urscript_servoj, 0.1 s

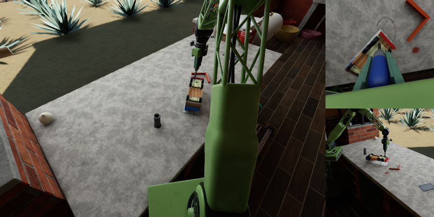R joints 12 37 98 -2 47 -48, 847 -169 199, -3 -2 -100, 61 -79 0, 32. Torso joints 580. Base. Head -8 48. Camera 18 184 740, 66 -9 -74, -14 -99 0
servoj([0.2040, 0.6376, 1.7026, -0.0373, 0.8242, -0.8329])
rq_move(176)
set_torso([0.580])
set_base([0.000, 0.000, 0.0000])
set_head([-0.1381, 0.8382])

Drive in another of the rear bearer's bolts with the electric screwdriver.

servoj([0.2039, 0.6418, 1.7055, -0.0376, 0.8176, -0.8321])
rq_move(255)
set_head([-0.1363, 0.8384])
